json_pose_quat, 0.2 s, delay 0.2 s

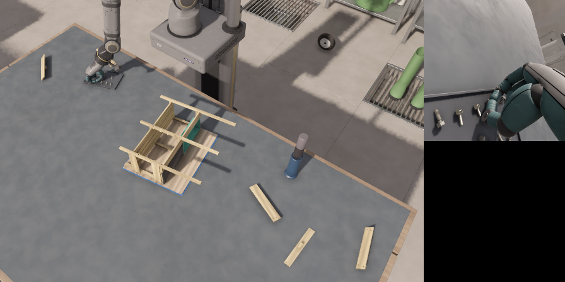R 407 -220 4, -7 -14 -99, 87 -50 1, 0, tips 15 34 90, 16 45 91, 6 37 53. Base. Camera 1033 854 1138, -48 -35 -81, -60 80 1
{"arm": {"position": [0.407, -0.220, 0.004], "rotation": [0.042, 0.862, 0.501, -0.067], "gripper": 0.000, "thumb": [0.015, 0.034, 0.090], "index": [0.016, 0.045, 0.091], "middle": [0.006, 0.037, 0.053]}, "base": [0.000, 0.000, 0.000]}

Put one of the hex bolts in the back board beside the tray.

{"arm": {"position": [0.406, -0.220, 0.014], "rotation": [0.042, 0.862, 0.501, -0.068], "thumb": [0.015, 0.036, 0.089], "index": [0.016, 0.043, 0.090], "middle": [0.006, 0.037, 0.055]}}
